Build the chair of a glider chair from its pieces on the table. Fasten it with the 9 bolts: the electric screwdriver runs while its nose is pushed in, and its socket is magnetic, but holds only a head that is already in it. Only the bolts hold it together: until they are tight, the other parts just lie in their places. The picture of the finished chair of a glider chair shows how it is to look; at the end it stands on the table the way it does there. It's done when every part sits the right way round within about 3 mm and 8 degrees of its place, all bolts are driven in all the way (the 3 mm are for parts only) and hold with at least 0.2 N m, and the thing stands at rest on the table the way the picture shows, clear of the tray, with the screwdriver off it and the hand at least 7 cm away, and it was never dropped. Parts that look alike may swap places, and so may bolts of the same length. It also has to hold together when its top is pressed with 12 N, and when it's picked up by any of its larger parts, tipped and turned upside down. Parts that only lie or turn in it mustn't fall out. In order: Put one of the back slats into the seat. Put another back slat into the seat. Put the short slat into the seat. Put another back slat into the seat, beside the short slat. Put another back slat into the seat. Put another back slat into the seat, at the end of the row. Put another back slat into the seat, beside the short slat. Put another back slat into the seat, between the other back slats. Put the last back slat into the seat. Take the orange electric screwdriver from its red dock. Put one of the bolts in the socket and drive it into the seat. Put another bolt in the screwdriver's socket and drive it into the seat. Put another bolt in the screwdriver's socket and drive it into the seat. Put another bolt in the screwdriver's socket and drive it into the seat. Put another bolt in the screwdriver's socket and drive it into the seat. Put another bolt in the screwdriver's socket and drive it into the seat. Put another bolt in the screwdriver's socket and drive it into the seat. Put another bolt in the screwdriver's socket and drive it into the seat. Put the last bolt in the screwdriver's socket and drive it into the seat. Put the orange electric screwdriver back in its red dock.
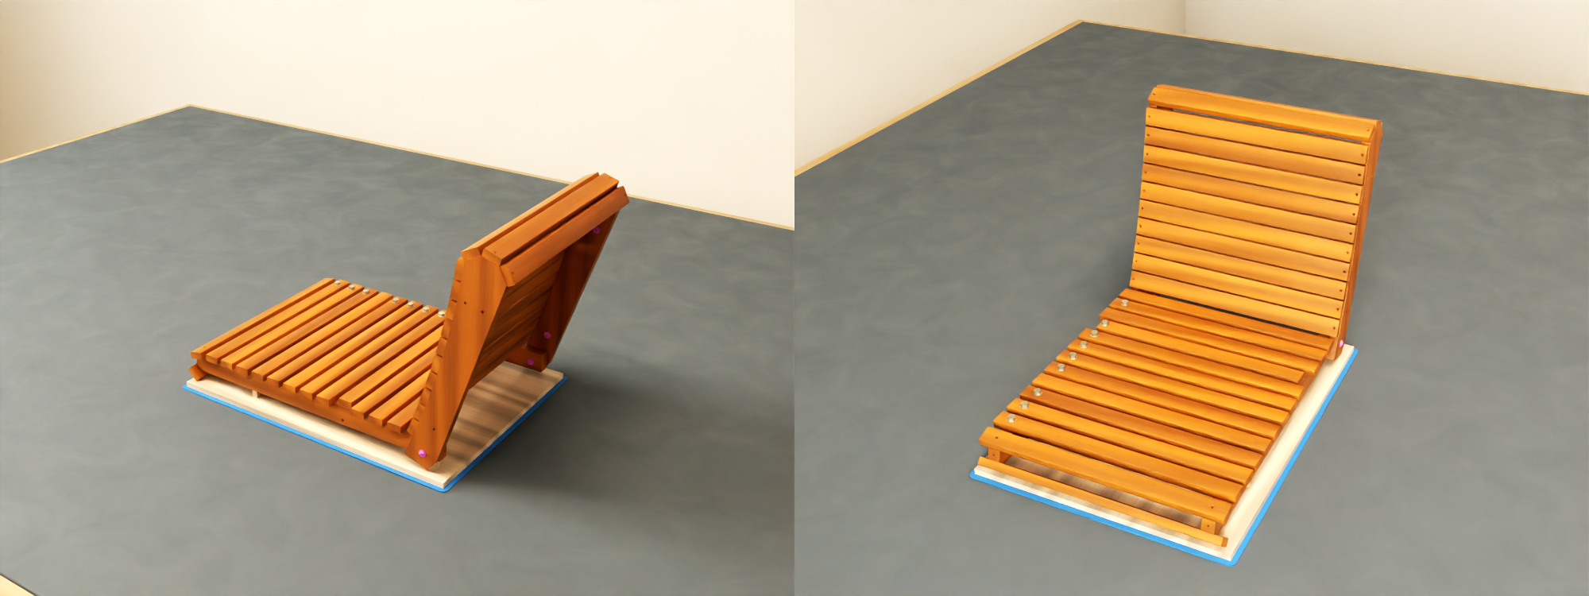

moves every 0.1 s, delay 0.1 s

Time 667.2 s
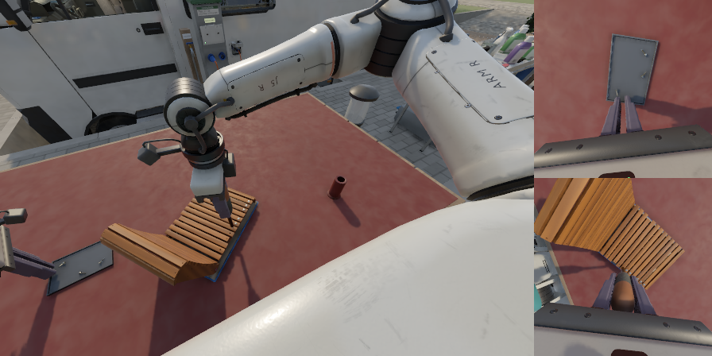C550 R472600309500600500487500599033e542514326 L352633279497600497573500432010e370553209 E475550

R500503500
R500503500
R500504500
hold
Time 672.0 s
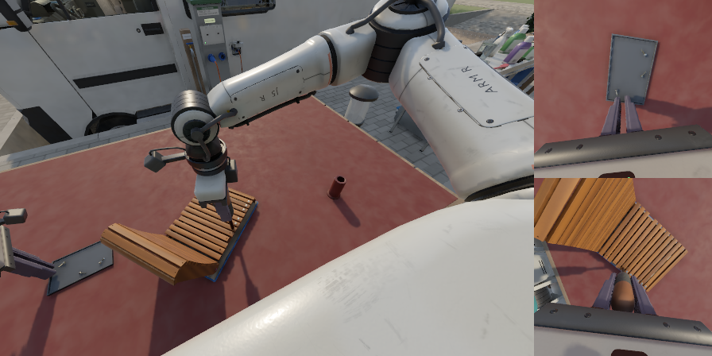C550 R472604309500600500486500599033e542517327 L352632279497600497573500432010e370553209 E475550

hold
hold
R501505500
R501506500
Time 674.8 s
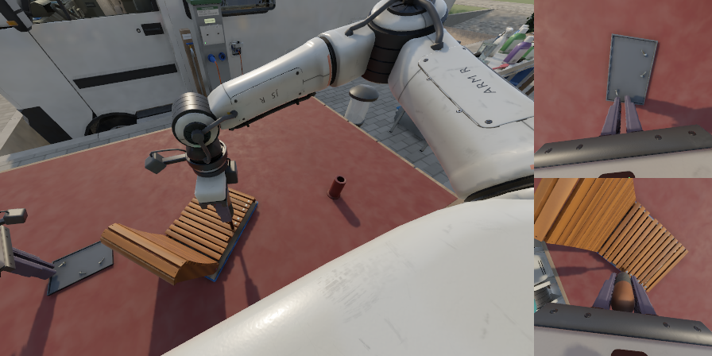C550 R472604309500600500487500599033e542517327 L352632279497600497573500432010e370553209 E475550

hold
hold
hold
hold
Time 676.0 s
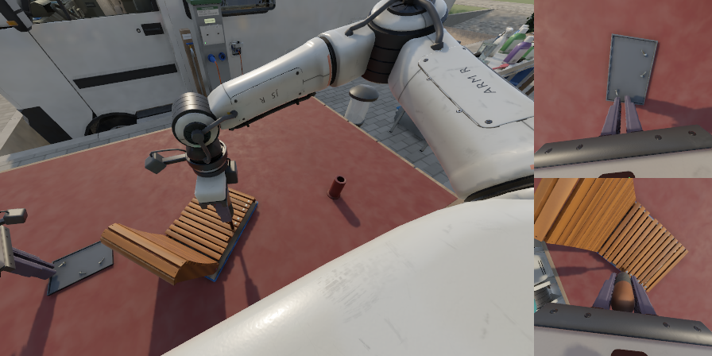C550 R472604309500600500487500599033e542517327 L352632279497600497573500432010e370553209 E475550

hold
hold
hold
hold
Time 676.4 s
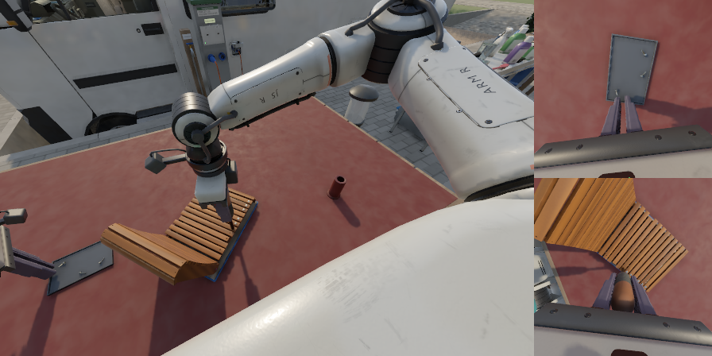C550 R472604309500600500487500599033e542517327 L352632279497600497573500432010e370553209 E475550

hold
hold
hold
hold
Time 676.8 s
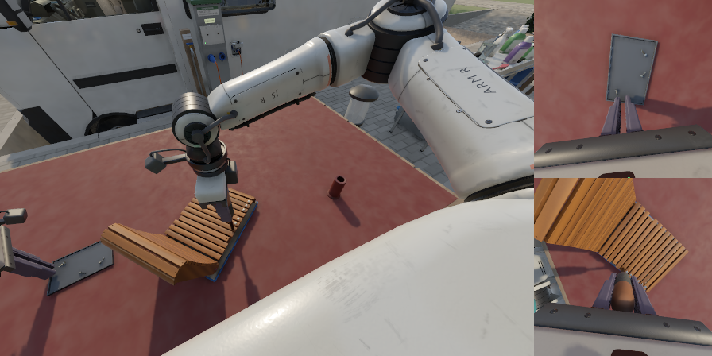C550 R472604309500600500487500599033e542517327 L352632279497600497573500432010e370553209 E475550

hold
hold
hold
hold
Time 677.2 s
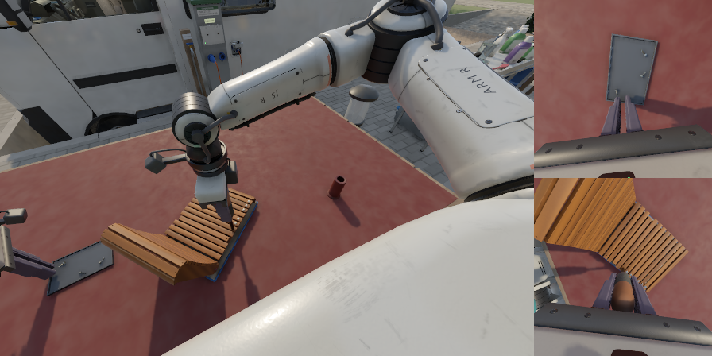C550 R472604309500600500487500599033e542517327 L352632279497600497573500432010e370553209 E475550

hold
hold
hold
hold
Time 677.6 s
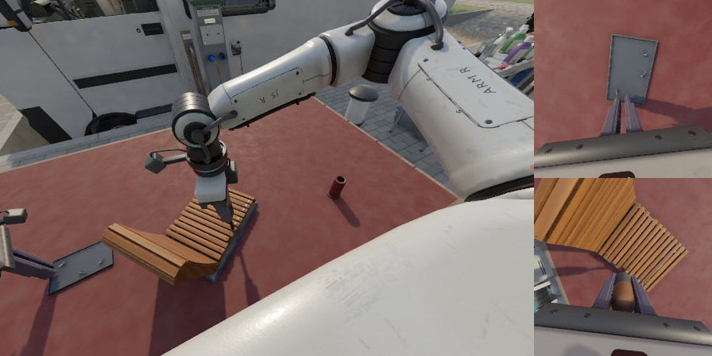C550 R472604309500600500487500599033e542517327 L352632279497600497573500432010e370553209 E475550

hold
hold
hold
hold
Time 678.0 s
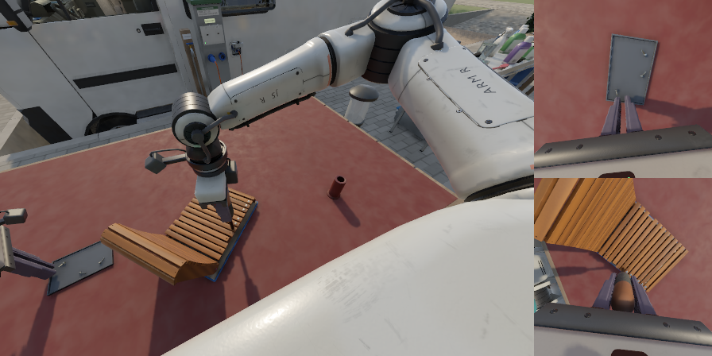C550 R472604309500600500487500599033e542517327 L352632279497600497573500432010e370553209 E475550

hold
hold
hold
hold
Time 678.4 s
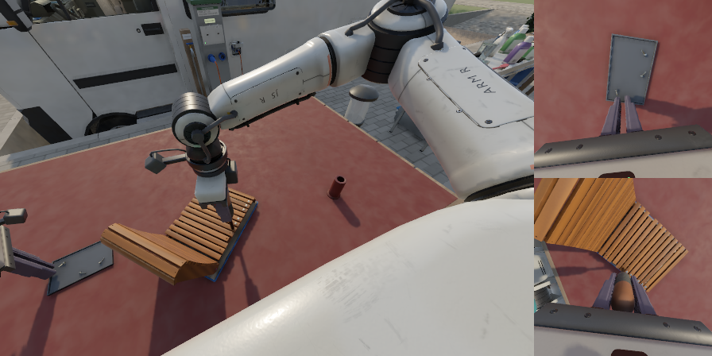C550 R472604309500600500487500599033e542517327 L352632279497600497573500432010e370553209 E475550

hold
hold
hold
hold
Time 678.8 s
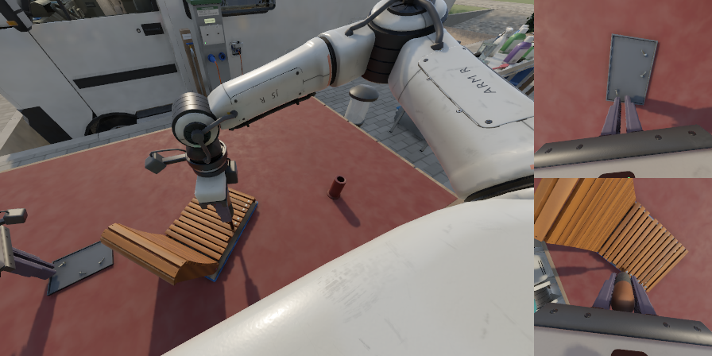C550 R472604309500600500487500599033e542517327 L352632279497600497573500432010e370553209 E475550

hold
hold
hold
hold
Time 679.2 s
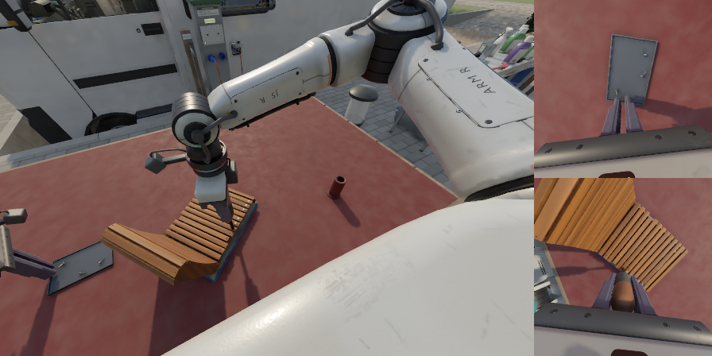C550 R472604309500600500487500599033e542517327 L352632279497600497573500432010e370553209 E475550

hold
hold
hold
hold
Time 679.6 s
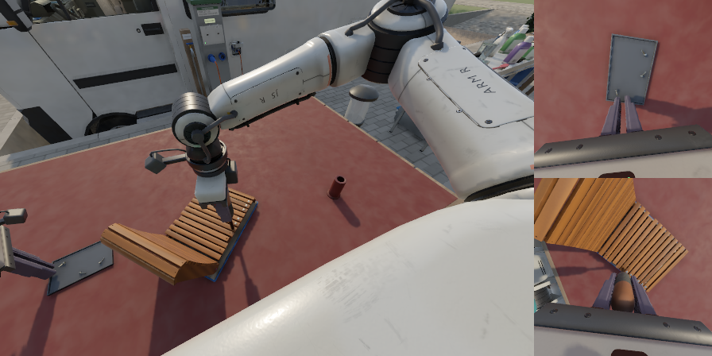C550 R472604309500600500487500599033e542517327 L352632279497600497573500432010e370553209 E475550

hold
hold
hold
hold
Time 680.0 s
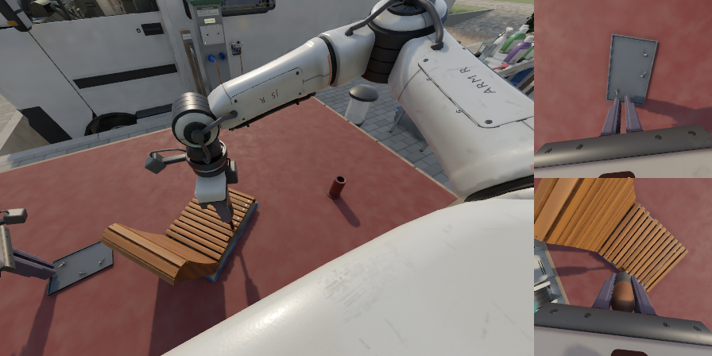C550 R472604309500600500487500599033e542517327 L352632279497600497573500432010e370553209 E475550

hold
hold
hold
hold
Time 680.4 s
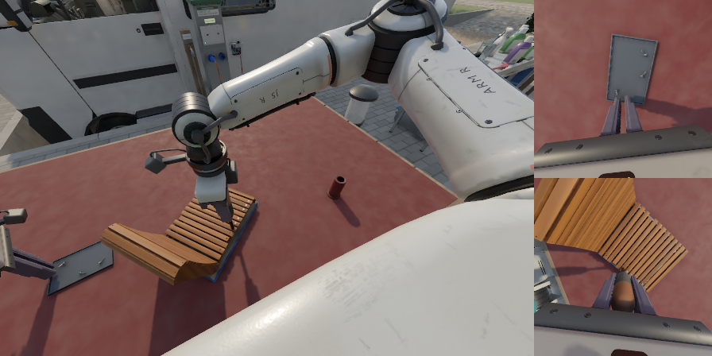C550 R472604309500600500487500599033e542517327 L352632279497600497573500432010e370553209 E475550

hold
L500500500499500500503
L500499503500500500500
L500498507501500499490
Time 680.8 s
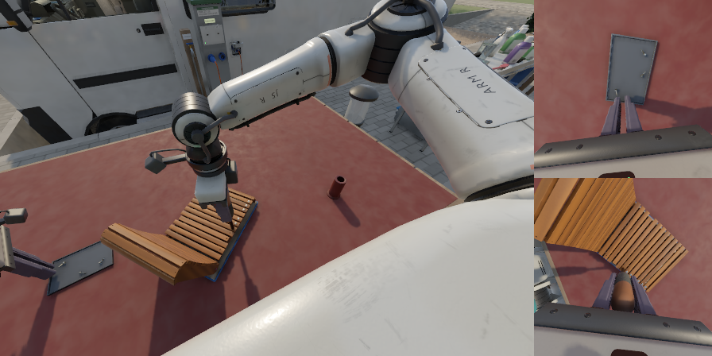C550 R472604309500600500487500599033e542517327 L352632280497600496573500432014e370553210 E475550

L499498510502499499500
L499501513502499498500
L500504511502499498500
L501506508
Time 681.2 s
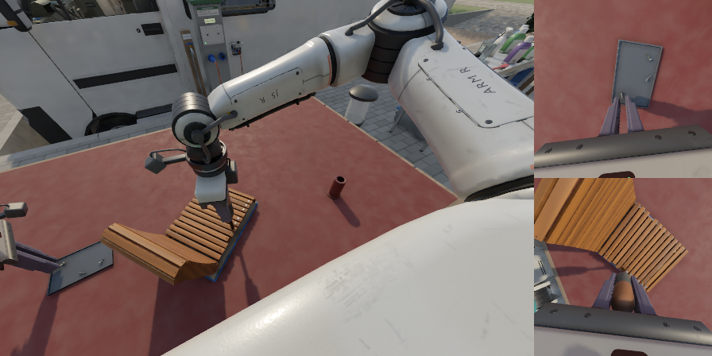C550 R472604309500600500487500599033e542517327 L352632284499600499574500433000e371553213 E475550

L500506504501499499500
L499505502
L499505501
L500505500
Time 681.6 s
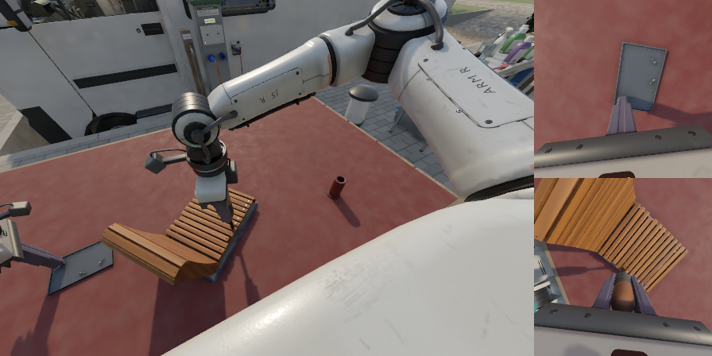C550 R472604309500600500487500599033e542517327 L352634285500600500575500434000e371554214 E475550

L501504500
L503502501
L506502501
L509502502
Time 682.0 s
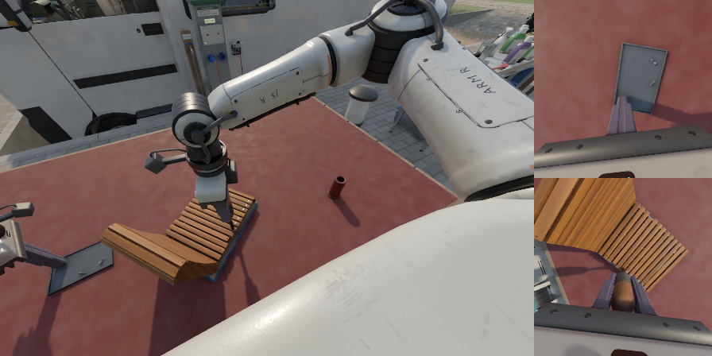C550 R472604309500600500487500599033e542517327 L353635286500600500575500434000e371555214 E475550

L510502502
L509502503
L506501502
L503500501
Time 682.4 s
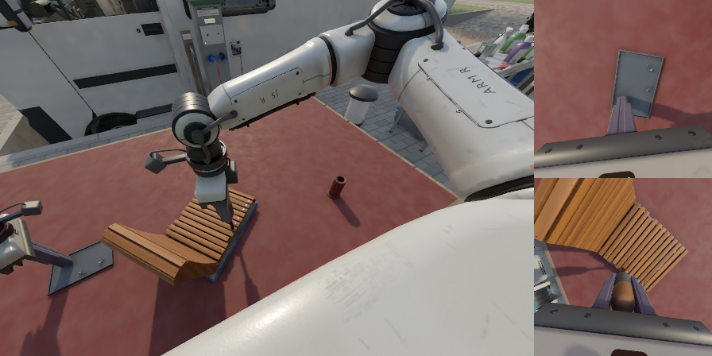C550 R472604309500600500487500599033e542517327 L356635286500600500575500434000e371555214 E475550

L501498501
L500496501500500500514
L500494499500498501507
L500494497499496501509
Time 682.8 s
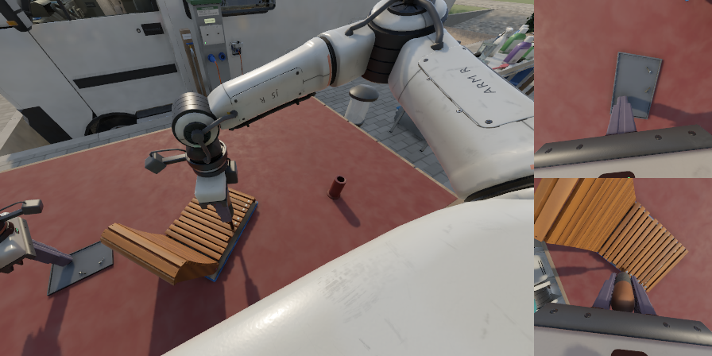C550 R472604309500600500487500599033e542517327 L357634286500600500575500434000e371555214 E475550

L500493494498493501500
L500491491497490501496
L500490491497491502500
L501493494498493502500
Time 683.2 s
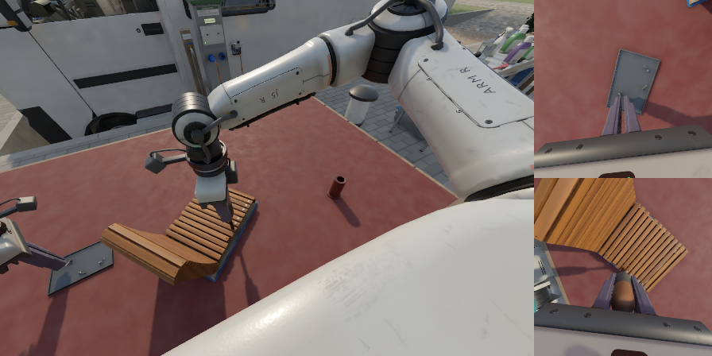C550 R472604309500600500487500599033e542517327 L357630283498600497582500443010e371553212 E475550

L501497496499496501500
hold
hold
hold
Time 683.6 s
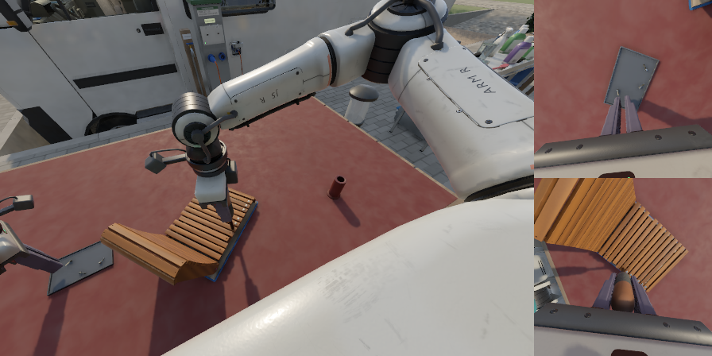C550 R472604309500600500487500599033e542517327 L357629282497600496585501447010e370552211 E475550

hold
hold
hold
hold
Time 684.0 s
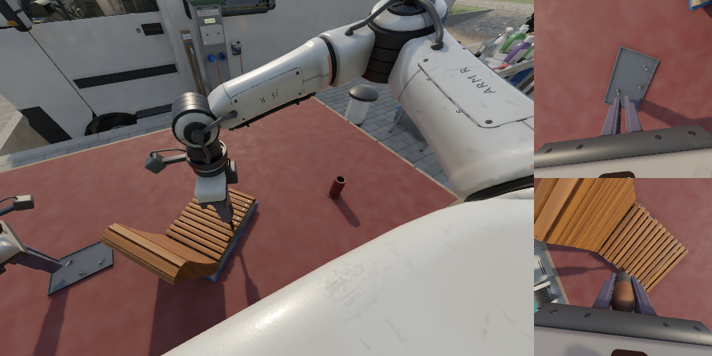C550 R472604309500600500487500599033e542517327 L357629282497600496585500447010e370552211 E475550

hold
hold
hold
hold
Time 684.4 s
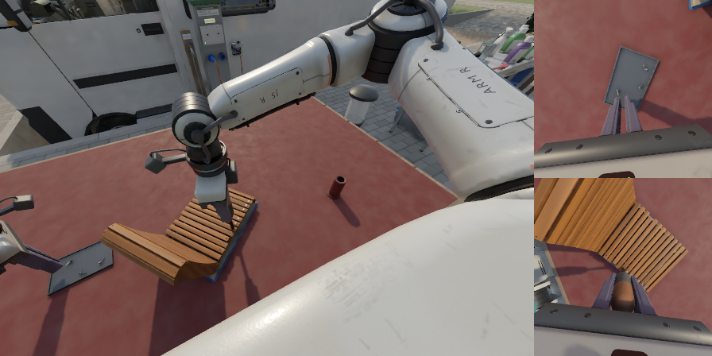C550 R472604309500600500487500599033e542517327 L357629282497600496585500447010e370552211 E475550

hold
hold
hold
hold
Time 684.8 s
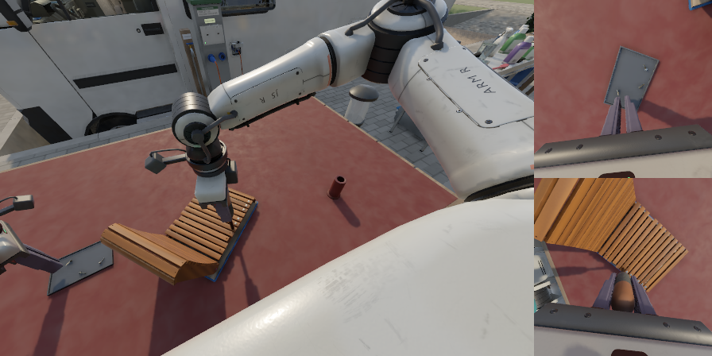C550 R472604309500600500487500599033e542517327 L357629282497600496585500447010e370552211 E475550

hold
hold
hold
hold
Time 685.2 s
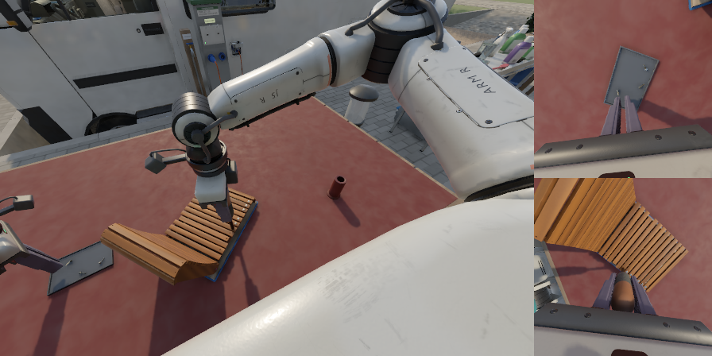C550 R472604309500600500487500599033e542517327 L357629282497600496585500447010e370552211 E475550

hold
hold
hold
hold
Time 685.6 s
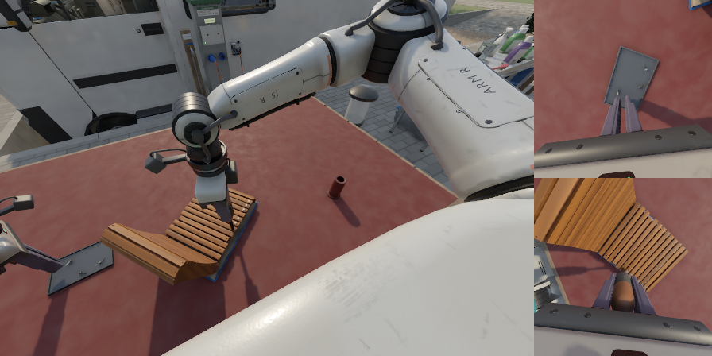C550 R472604309500600500487500599033e542517327 L357629282497600496585500447010e370552211 E475550

hold
hold
hold
hold
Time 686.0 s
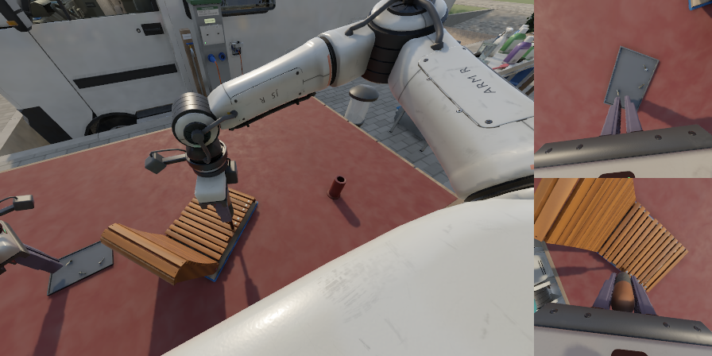C550 R472604309500600500487500599033e542517327 L357629282497600496585500447010e370552211 E475550

hold
hold
hold
hold
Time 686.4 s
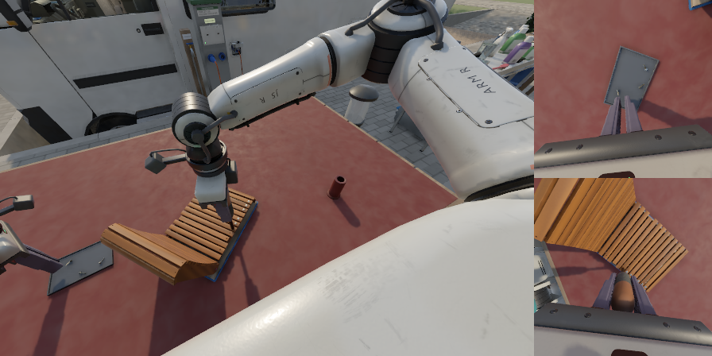C550 R472604309500600500487500599033e542517327 L357629282497600496585500447010e370552211 E475550

hold
hold
hold
hold
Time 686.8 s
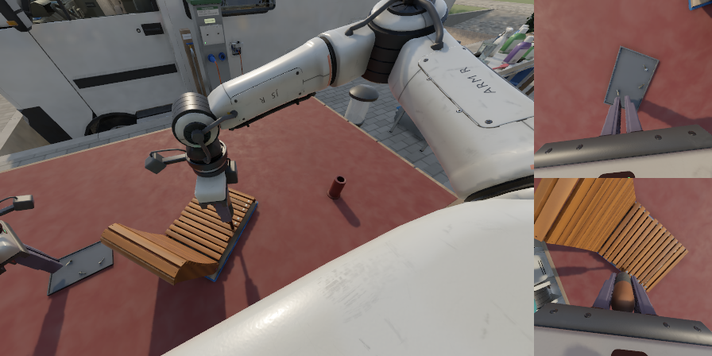C550 R472604309500600500487500599033e542517327 L357629282497600496585500447010e370552211 E475550

hold
hold
hold
R500502500 L498503502500499500500
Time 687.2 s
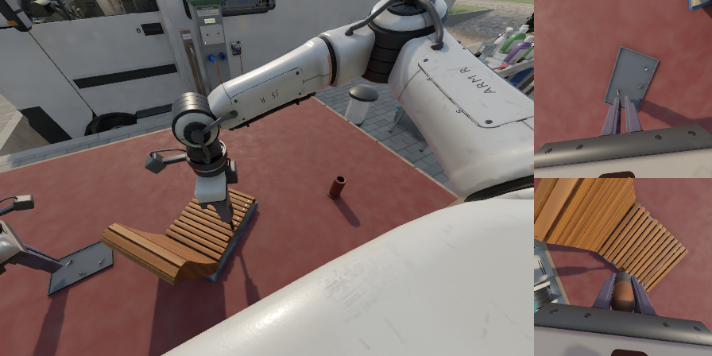C550 R472604309500600500487500599033e542517327 L357629282497600496585500447010e370552211 E475550

R500497500 L497507503
R500494500 L496512504
R500494500 L496515505
R500489500 L497514504
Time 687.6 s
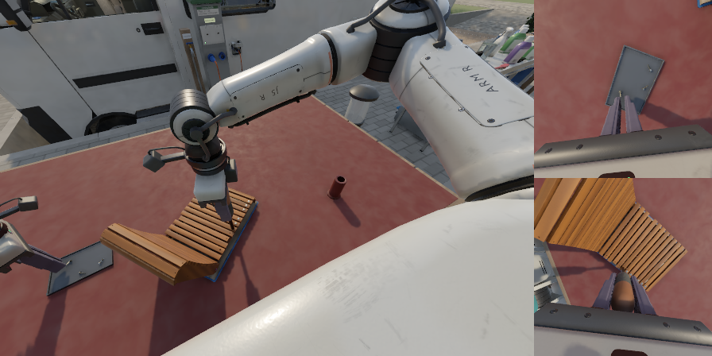C550 R472603308500600500487500599033e542516326 L356632283497600495585500448010e371553212 E475550

R500487500 L498511502
R500489500 L499507501
R500491500 L500505500
R500494500
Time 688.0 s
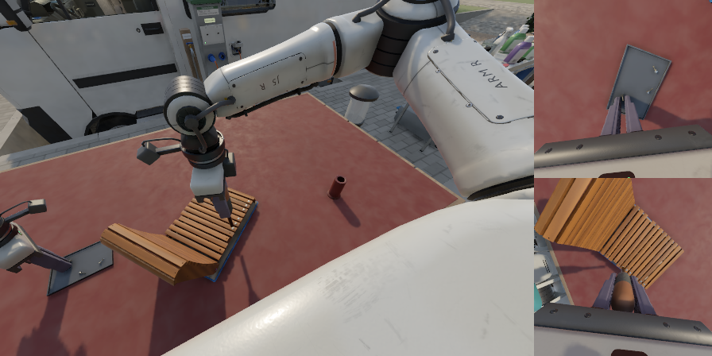C550 R472598308500600500487500599033e542514326 L355636284497600495585500448010e372555214 E475550

R500497500e499495499
L500502500
L500502500500500500490
hold
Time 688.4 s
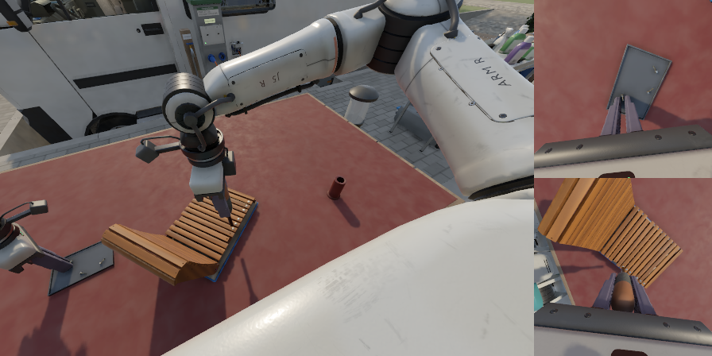C550 R472598308500600500487500599033e542513326 L355637284497600496585500448010e372556214 E475550

hold
hold
hold
hold
hold
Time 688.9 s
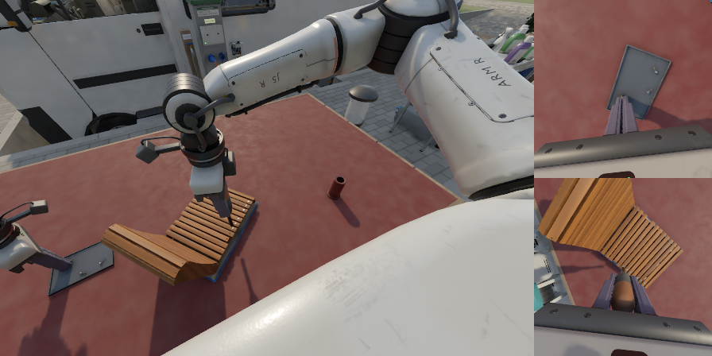C550 R472598308500600500487500599033e542513326 L355637284497600496585500448002e372556214 E475550

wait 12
R500498500
R501495501500502500500 L499500499
R503490502500504500500 L499497499
R506483503500506500500 L499492500
R509476504500507500500 L503487503
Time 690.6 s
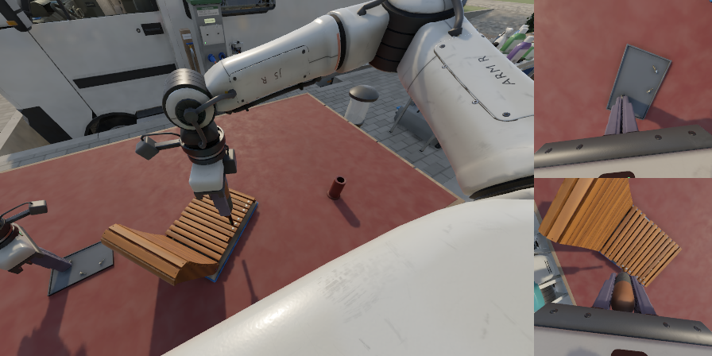C550 R473596309500600500490500599033e544512325 L355637284497600496585500448002e372555214 E475550

R511471505500509500500 L508483507
R511469504500510499500 L516481514
R511468505500511500500 L526480521
R513468505500511500500 L534481524
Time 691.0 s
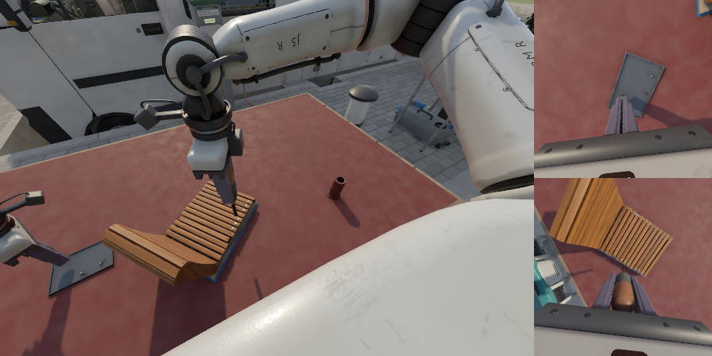C550 R477584311500600500502500600033e550507324 L359630287497600496585501448002e371554216 E475550

R514467505500511500500 L539481524
R513468505500511499500 L542481521
R512469505500510499500e513485492 L543481519500500499500
R512469506500510500500 L544482517501501497500
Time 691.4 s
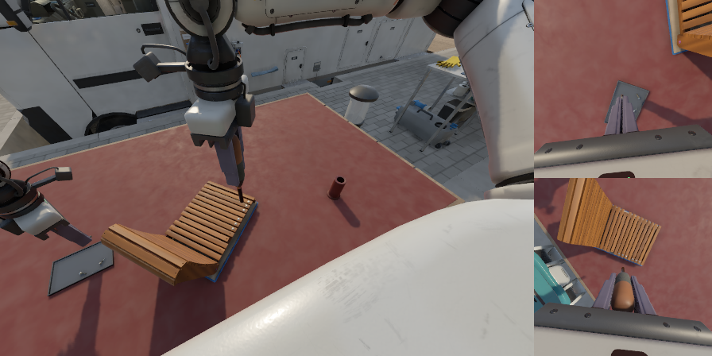C550 R483569313500600500521500598033e558500321 L377621298496600496585501448002e374553227 E475550

R512468506500511500500 L546483516502502495500
R512468506500511500500 L548484516505503492500
R512468506500511500500 L550484516508505487500
R512469505500510500500 L551483516510506484500
